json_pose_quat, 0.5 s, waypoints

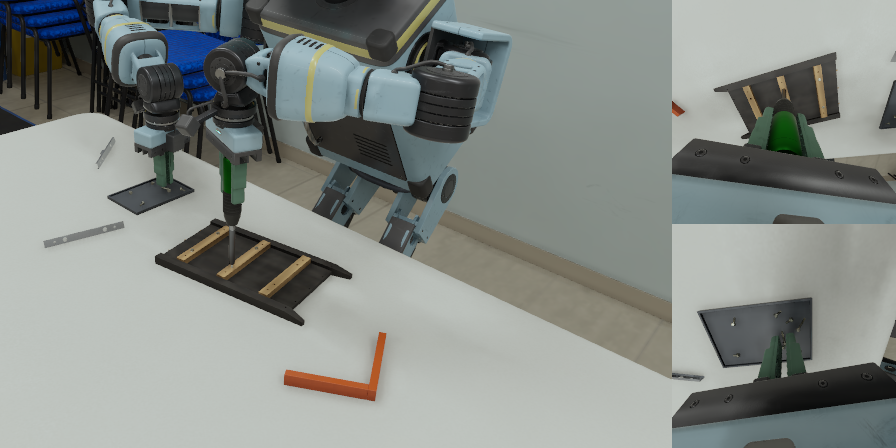R 390 -223 788, 0 0 -100, -99 -11 0, 8. L 512 102 928, 1 0 -100, -34 -94 0, 31. Base. Camera 1222 830 1461, -70 -51 -50, -62 78 8
{"right": {"position": [0.390, -0.223, 0.788], "rotation": [0.001, 0.746, -0.666, 0.000], "gripper": 0.008}, "left": {"position": [0.512, 0.102, 0.928], "rotation": [0.001, 0.985, -0.173, 0.003], "gripper": 0.031}, "base": [0.000, 0.000, 0.000]}

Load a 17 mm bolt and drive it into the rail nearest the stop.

{"right": {"position": [0.391, -0.223, 0.776], "gripper": 0.009}, "left": {"position": [0.512, 0.103, 0.923], "rotation": [0.000, 0.985, -0.173, 0.000], "gripper": 0.000}}
